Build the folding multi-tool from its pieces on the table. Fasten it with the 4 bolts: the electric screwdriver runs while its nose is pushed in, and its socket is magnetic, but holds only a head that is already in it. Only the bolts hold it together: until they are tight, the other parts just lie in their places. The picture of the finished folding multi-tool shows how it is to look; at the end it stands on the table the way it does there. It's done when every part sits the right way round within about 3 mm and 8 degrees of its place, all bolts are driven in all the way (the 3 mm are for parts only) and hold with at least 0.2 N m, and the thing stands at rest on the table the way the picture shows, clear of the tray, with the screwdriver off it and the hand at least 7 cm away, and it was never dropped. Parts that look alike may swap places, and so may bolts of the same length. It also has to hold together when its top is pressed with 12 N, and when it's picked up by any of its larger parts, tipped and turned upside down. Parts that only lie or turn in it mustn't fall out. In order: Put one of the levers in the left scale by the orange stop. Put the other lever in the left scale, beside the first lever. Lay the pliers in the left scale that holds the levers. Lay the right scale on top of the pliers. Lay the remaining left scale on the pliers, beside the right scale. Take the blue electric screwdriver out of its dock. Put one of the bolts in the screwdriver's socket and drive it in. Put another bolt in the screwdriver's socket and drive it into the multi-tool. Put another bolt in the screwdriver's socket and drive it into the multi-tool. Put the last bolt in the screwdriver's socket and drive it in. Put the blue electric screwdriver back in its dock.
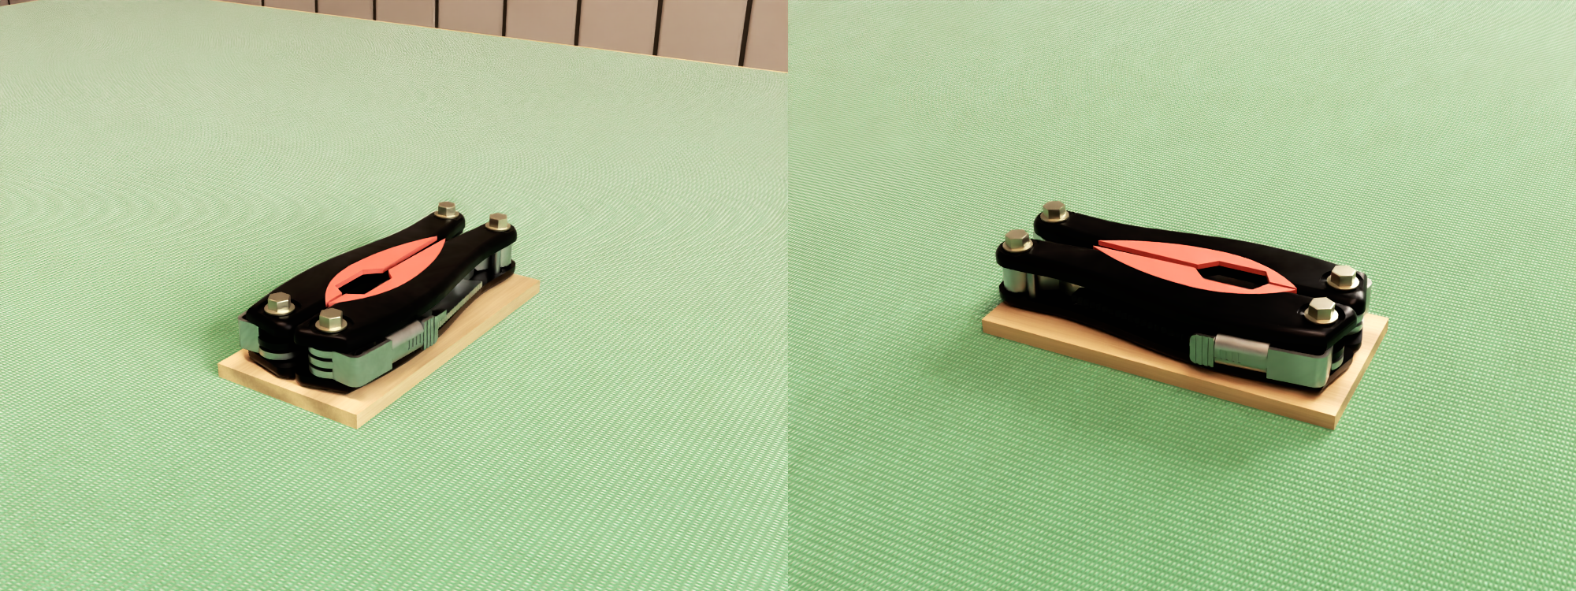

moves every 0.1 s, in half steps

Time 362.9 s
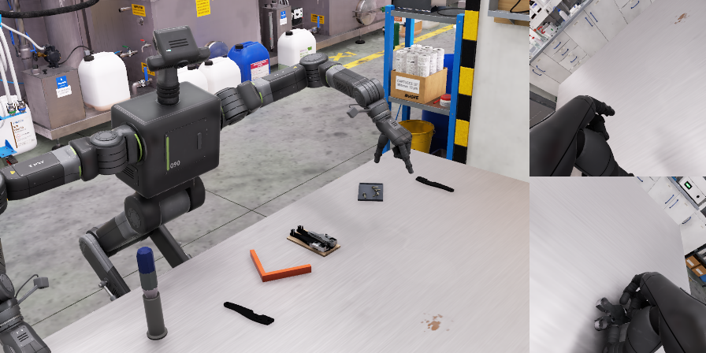C526 R368749511499600501575501434021t517521606i517572607m506544574r490540566l479539559e323676593 L584710675500600499429500570072t515512623i515394624m506456574r490460566l479461560e534663765

Rt500501500i500499500
Rt500505500i500495500
hold
Ri500495500
Rt500499500i501495500
Rt500497500i501495500
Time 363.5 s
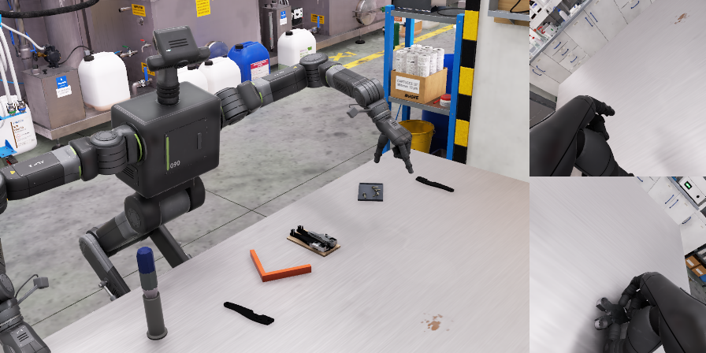C526 R368749511499600501575501434015t517525606i517567608m506544574r490540566l479539559e323676593 L584710675500600499429500570072t515512623i515394624m506456574r490460566l479461560e534663765

Ri500498500
Rt500501499i500499499
R501498502t500505498i500498498m500500497r500500498l500501498
Rt501507498i501496497r500500497l501500497
Ri501496498m500500497
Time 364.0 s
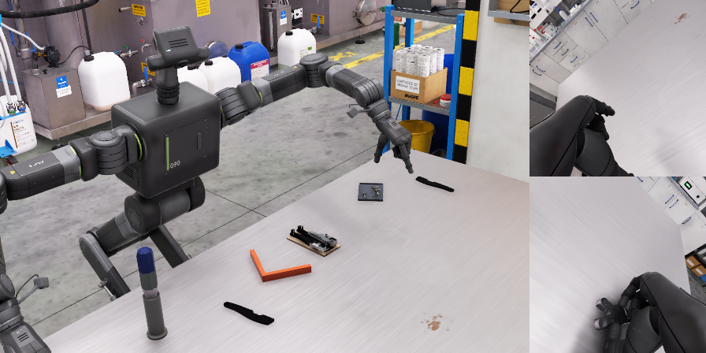C526 R368749511499600501575501434013t517526606i518565607m506544571r490540564l479539557e323676593 L584710675500600499429500570072t515512623i515394624m506456574r490460566l479461560e534663765

Rt500505499i501493498m500500497r500500497l501500497
Rm500500497r500500497
Rm500500497l500500498
Rm500500497r500500497l500500498
Rm500500497l500500498
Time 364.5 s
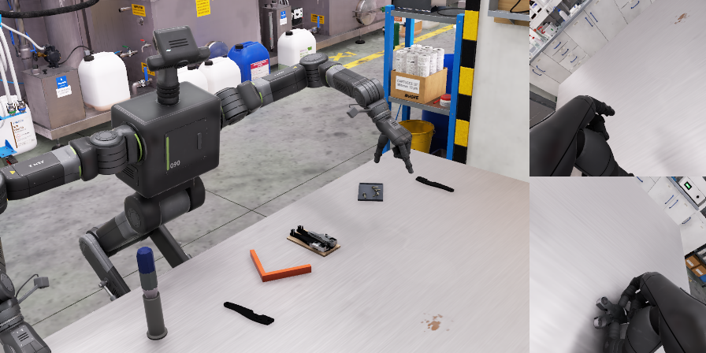C526 R368749511499600501575501434012t518527606i517565608m506544567r490540560l479539554e323676593 L584710675500600499429500570072t515512623i515394624m506456574r490460566l479461560e534663765

Rm500500497r500501497l500501498
Rm500500497
Rr500501498l500501499
Rm500501498r500501498l500501499
hold
Rt499504498r500501499l500501499
Rr499502499
hold
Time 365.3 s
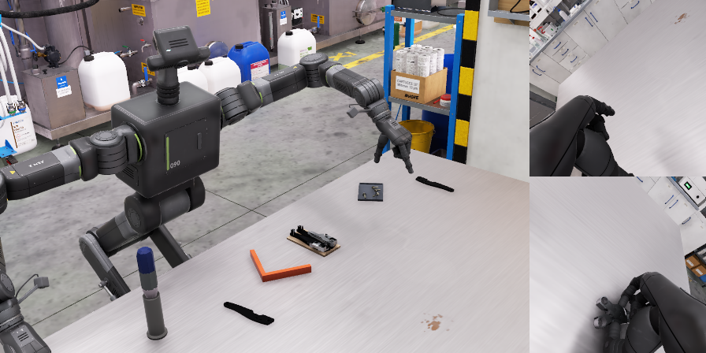C526 R368749511499600501575501434013t518527606i517565608m506545563r490543556l478542551e323676593 L584710675500600499429500570072t515512623i515394624m506456574r490460566l479461560e534663765

hold
hold
hold
hold
hold
hold
hold
hold
hold
hold
hold
Rt498504498
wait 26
Lt500497501i500501500
R500494500 L496498495498500501500t500488502i500506502
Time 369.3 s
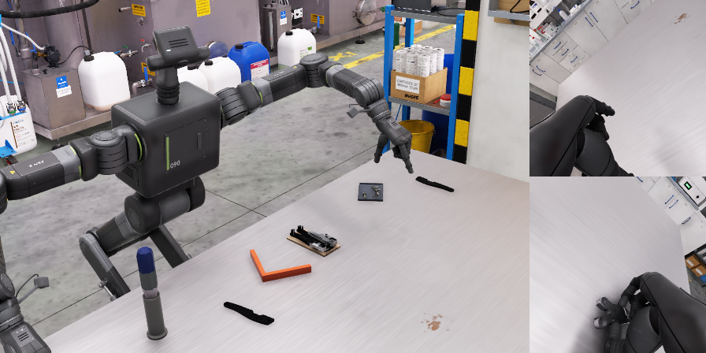C526 R368749511499600501575501434013t517527606i517565608m506545563r490543556l478542551e323676593 L584710675500600499429500570072t515512623i515395624m506456574r490460566l479461560e534663765

R500488500 L490498489495500504500t500484501i500511501
R505472502502500499500i502492496 L480498476490500511500t500486498i500512501
R513452505505502497500e495506507 L472500465486498518500t500490493i500510498
R523432511509504496500 L462500454480498523500t500489486i500510490e506496486
R532418520513506496500 L456500446475498527500t501490485i501511484
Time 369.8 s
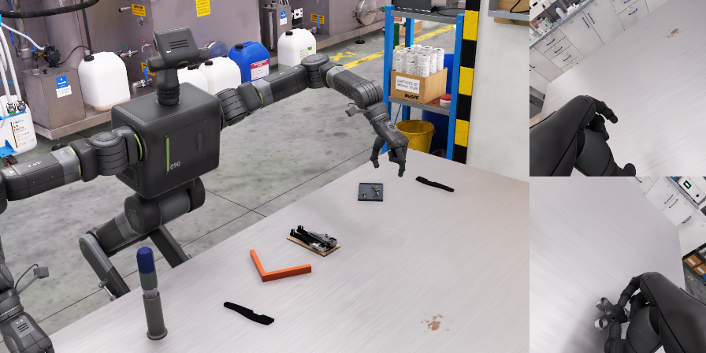C526 R370741512501600504574502433013t516527606i518565608m506545563r490543556l478542551e322677594 L578710668489599490428499570042t515491618i515413623m506456574r490460566l479461560e535663763

R537406527517508494500 L452496441472498529500t501490488i501510484
R542402531522510494500 L450502442473496531500t501495494i502509491
R547396528522510491500 L452498441473496531500t500497498i500503497
R553394528522510491500 L452498441473498531500t500496499i500504499
R556398529523510493500 L452502441473498531500t500497500
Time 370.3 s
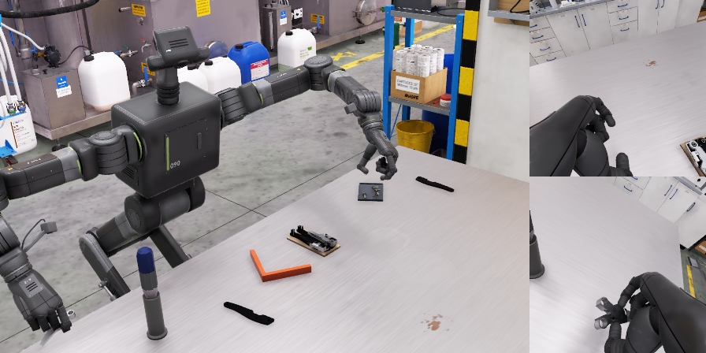C526 R382716519508597521569510428013t516527606i518565608m506545563r490543556l478542551e323675592 L564709651465588467427496568026t516481606i516425608m506456574r490460566l479461560e537663759

R559404531523510493500 L451504439473498531500t500492498i501508497m500500498r500499498l500500498e509506478
R561412535523510493500e529498468 L450506442473498531500t501487497i502513495m500500497r500500497
R564414536522510491500t500503498 L448504443473498531500t501487496i502513495m500500497r500500497l501500497e510510475
R567422539523510493500e538500464 L446510444473496531500t500505501i499495502m500500502r500500502l500500501
R573418536522510491500 L446496439472496529500i498490504m500500502r500500502e511514472
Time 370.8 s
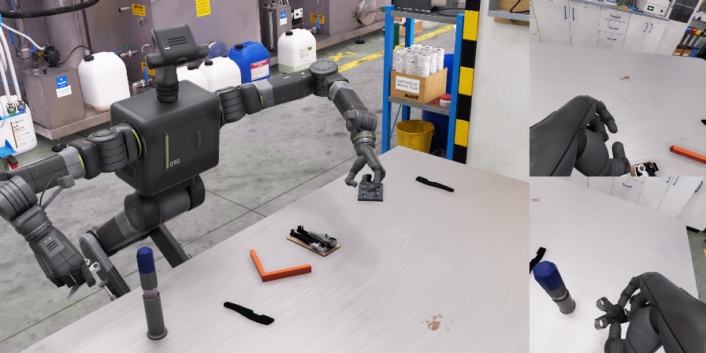C526 R398693528517591538563520425013t517527606i518565608m506545563r490543556l478542551e330673585 L551709635445565448427493568007t517469603i518438604m507456572r490460563l479461557e540666753

R573436540523510493500 L446512444474498530500t500510503
R579434544522512491500 L449502440473498531500m500500501r500500501l500500501
R582442550522512491500 L448508443473496531500
R585444552522510491500e539480475 L447504441473496531500
R587444551522510491500 L445502442473498531500
